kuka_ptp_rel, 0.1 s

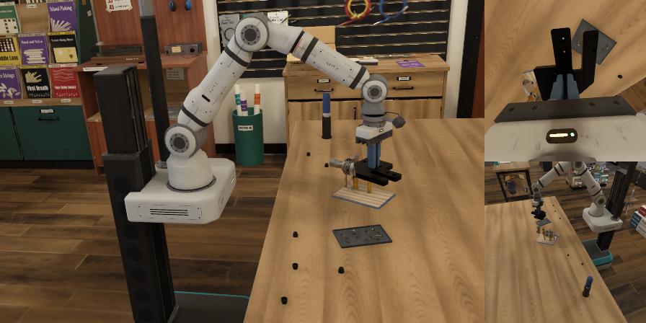R joints 4 32 90 0 57 -144, 643 -35 193, 2 0 -100, -64 -77 -1, 8. Torso joints 455. Base. Camera 558 -1391 758, -21 90 -38, 98 20 -7

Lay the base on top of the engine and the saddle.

PTP_REL {A1 -2.15, A2 -0.85, A3 1.09, A4 0.40, A5 -0.36, A6 0.00}
GRIP(0.4)
